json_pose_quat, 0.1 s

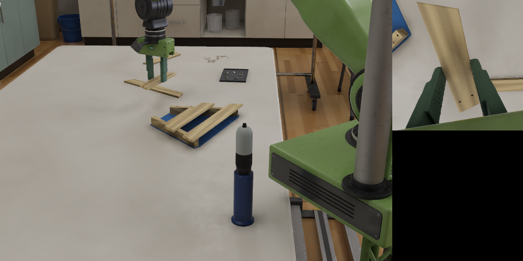R 861 130 839, 1 0 -100, 88 48 0, 38. Base. Camera -634 906 1381, 78 -48 -39, -53 -85 -2
{"arm": {"position": [0.861, 0.130, 0.839], "rotation": [0.003, 0.511, 0.860, 0.001], "gripper": 0.038}, "base": [0.000, 0.000, 0.000]}

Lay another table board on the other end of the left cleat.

{"arm": {"position": [0.825, 0.144, 0.843], "rotation": [0.001, 0.510, 0.860, 0.000], "gripper": 0.032}}
